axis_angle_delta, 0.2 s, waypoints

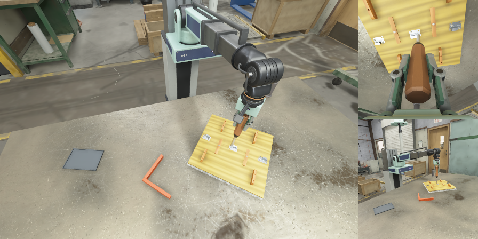R 728 -15 185, 1 2 -100, -77 -63 -2, 27. Base. Camera 1029 -334 670, -61 16 -77, 26 96 -1

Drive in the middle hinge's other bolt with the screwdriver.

position: -0.2 -0.2 -0.2; rotation: -0.99 -0.17 0.00 1.1; gripper: 1.0
base: 0.0 0.0 0.0
